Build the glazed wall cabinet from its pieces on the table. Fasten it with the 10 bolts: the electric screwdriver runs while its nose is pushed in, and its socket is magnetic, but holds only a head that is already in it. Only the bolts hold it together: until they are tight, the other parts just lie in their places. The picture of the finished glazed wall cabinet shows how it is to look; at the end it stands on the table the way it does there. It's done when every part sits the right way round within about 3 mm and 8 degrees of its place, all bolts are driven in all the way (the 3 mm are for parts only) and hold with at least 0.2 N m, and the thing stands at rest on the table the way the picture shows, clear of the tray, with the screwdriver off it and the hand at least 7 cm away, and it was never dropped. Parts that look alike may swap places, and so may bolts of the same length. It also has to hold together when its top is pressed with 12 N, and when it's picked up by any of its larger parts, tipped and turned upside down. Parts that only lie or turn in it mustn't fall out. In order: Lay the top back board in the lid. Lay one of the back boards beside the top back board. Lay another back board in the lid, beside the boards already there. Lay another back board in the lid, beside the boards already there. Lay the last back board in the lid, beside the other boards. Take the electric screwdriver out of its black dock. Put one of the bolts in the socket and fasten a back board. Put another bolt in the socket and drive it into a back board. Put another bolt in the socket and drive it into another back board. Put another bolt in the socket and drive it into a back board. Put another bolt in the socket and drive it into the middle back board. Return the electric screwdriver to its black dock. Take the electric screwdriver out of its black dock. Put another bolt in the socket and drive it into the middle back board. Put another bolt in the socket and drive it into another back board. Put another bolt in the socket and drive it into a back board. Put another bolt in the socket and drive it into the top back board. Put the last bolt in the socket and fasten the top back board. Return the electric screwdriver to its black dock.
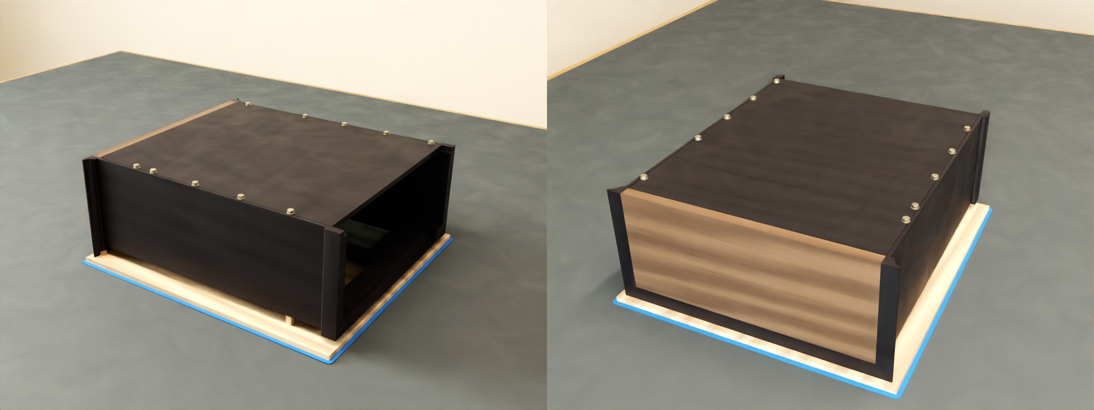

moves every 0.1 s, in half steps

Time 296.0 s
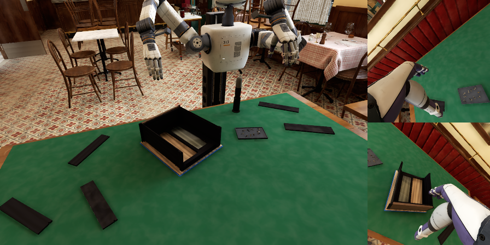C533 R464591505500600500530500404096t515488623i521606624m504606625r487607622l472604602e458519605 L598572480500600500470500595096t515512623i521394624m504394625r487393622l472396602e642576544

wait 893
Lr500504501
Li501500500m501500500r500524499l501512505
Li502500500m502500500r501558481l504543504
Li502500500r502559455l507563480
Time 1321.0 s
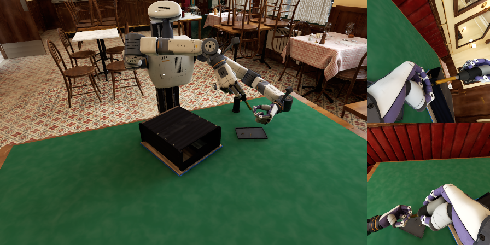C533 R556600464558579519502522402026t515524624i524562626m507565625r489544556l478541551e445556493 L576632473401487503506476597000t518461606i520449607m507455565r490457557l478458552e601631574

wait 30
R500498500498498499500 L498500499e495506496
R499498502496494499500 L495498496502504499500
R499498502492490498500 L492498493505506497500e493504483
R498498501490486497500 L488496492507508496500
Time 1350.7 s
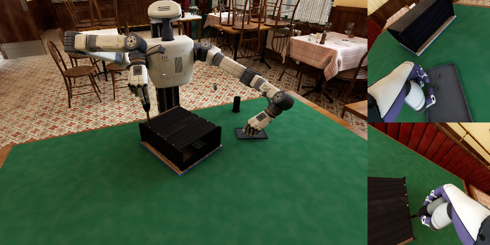C533 R457599451505600504504503400025t515524624i523562625m506565625r489544556l478541551e376554505 L579663470495599515595500530005t518467606i518438608m506456574r490460566l479461560e591619545

R504500501
R505504504
R506506506
R505508506
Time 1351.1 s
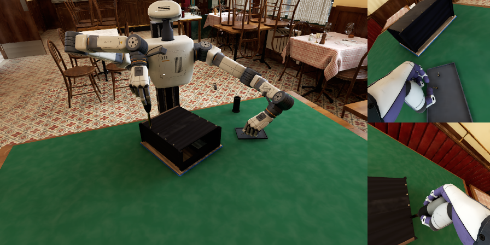C533 R458600451505600504504503400025t515524624i523562625m506565625r489544556l478541551e376554504 L579663469495599515595500530005t518467606i518438608m506456574r490460566l479461560e591619545

R501506502
R500506500
R500504500
R500504500
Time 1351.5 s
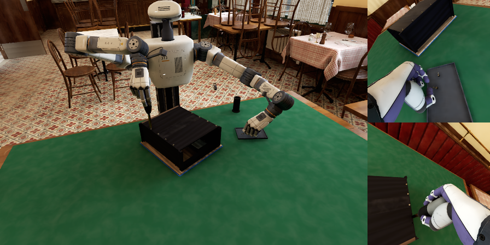C533 R458602451505600504504503400025t515524624i523562625m506565625r489544556l478541551e376554504 L579663469495599515595500530005t518467606i518438608m506456574r490460566l479461560e591619545

R499502502
R499502502
R502504501
R502506499
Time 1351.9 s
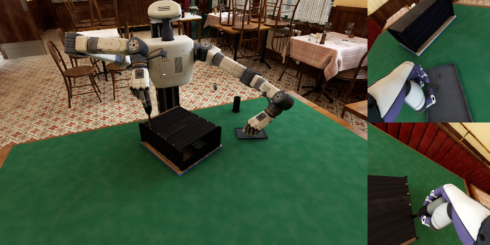C533 R458603451505600504504503400025t515524624i523562625m506565625r489544556l478541551e376555504 L578663470495599515595500530005t518467606i518438608m506456574r490460566l479461560e591619545

R502506501
R500506500
R498506501
R500498500
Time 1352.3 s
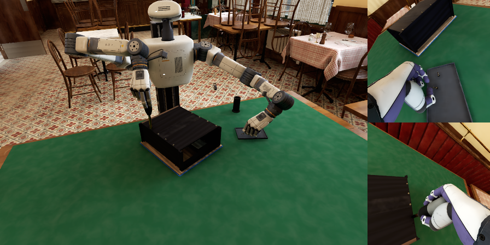C533 R458604451505600503504503400025t515524624i523562625m506565625r489544556l478541551e376555504 L579663470495599515595500530005t518467606i518438608m506456574r490460566l479461560e591619545

hold
hold
hold
R499498502
hold
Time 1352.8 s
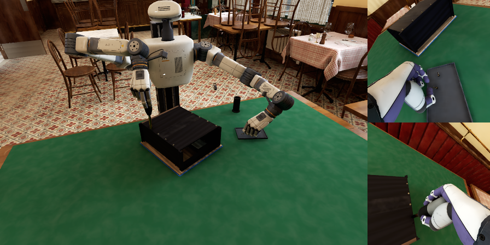C533 R458604451505600504504503400025t515524624i523562625m506565625r489544556l478541551e376555504 L579663470495599515595500530005t518467606i518438608m506456574r490460566l479461560e591619545

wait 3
Rt502527491i498488496m500485494
R500502500t502530490i498487495m500484493
R500506500
R500508500
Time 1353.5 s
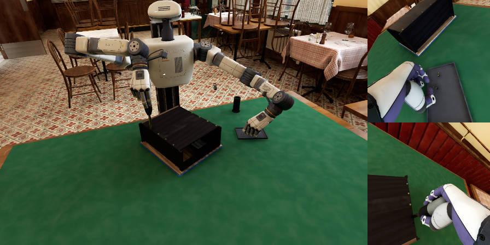C533 R458604451505600503504503400025t515524624i523561625m507565625r489544556l478541551e376555504 L579663470495599515595500530005t518467606i518438608m506456574r490460566l479461560e591619545

R498510499500502500500
Rt503531489
R498508499
R500508500
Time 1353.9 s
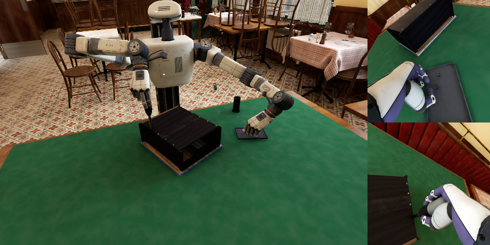C533 R458604451505600503504503400025t515524624i523561625m507565625r489544556l478541551e376556503 L579663470495599515595500530005t518467606i518438608m506456574r490460566l479461560e591619545

hold
R500510500
hold
hold
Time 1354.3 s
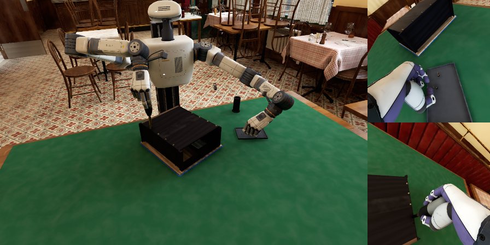C533 R458605451505600503504503400025t515524624i523561625m507565625r489544556l478541551e376556503 L579663470495599515595500530005t518467606i518438608m506456574r490460566l479461560e591619545

R499508498502502501500
R499510498
Rt504530489
hold
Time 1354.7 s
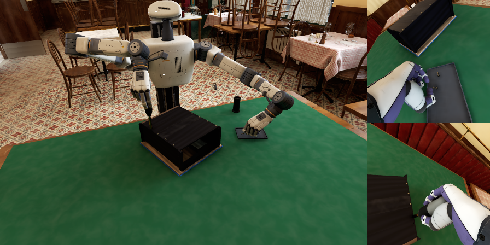C533 R458605451505600503503503400025t515524624i523561625m507565625r489544556l478541551e376556503 L579663470495599515595500530005t518467606i518438608m506456574r490460566l479461560e591619545

R500510500
hold
hold
R499508502500502500500
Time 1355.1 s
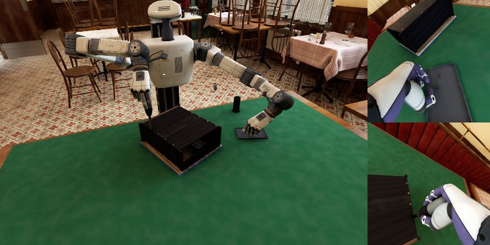C533 R458605451505600503503503400025t515524624i523561625m507565625r489544556l478541551e376556503 L579663470495599515595500530005t518467606i518438608m506456574r490460566l479461560e591619545

R499510502i498488496
hold
R498510499
hold
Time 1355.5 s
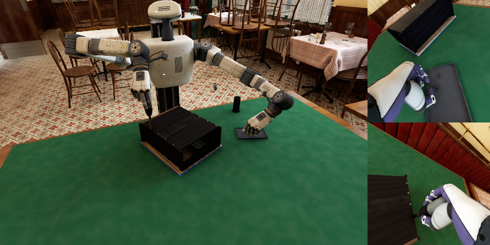C533 R458605452505600503502503400025t515524624i524561625m507565625r489544556l478541551e376556503 L579663470495599515595500530005t518467606i518438608m506456574r490460566l479461560e591619545

R498510499
hold
R499510498
hold
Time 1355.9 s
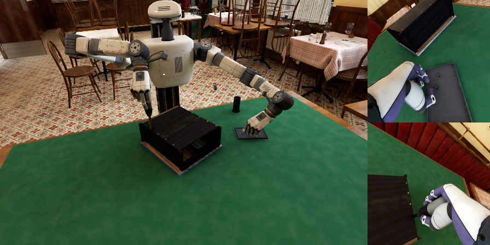C533 R458606451505600503502503400025t515524624i524561625m507565625r489544556l478541551e376556503 L579663470495599515595500530005t518467606i518438608m506456574r490460566l479461560e591619545

R501510498502502501500
hold
R500510500
hold
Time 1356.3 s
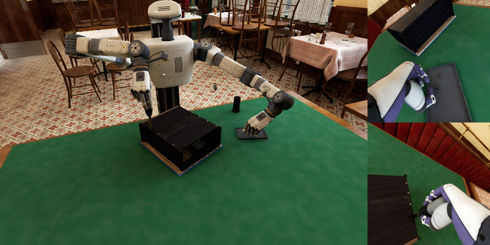C533 R458606451505600503501503400025t515524624i524561625m507565625r489544556l478541551e377556503 L579663470495599515595500530005t518467606i518438608m506456574r490460566l479461560e591619545

hold
R500510500
R500510500500502500500
hold
